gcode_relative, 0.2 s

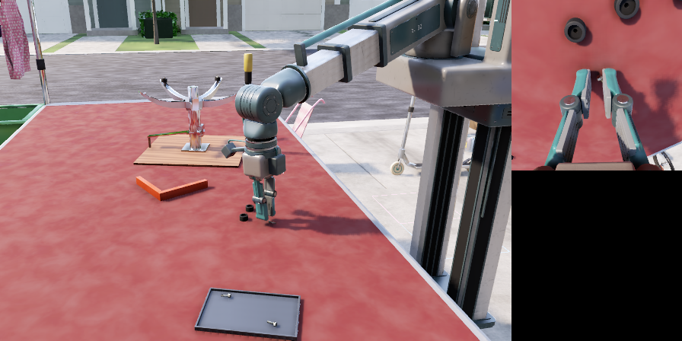R 591 324 29, -6 3 -100, -76 -66 2, 12. Base. Camera 783 1169 456, -19 -91 -36, -98 20 0

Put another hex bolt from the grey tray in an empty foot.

G91 G1 X-0.5 Y-0.1 Z-2.2 A-0.8 B-1.3 C9.4 S12.2
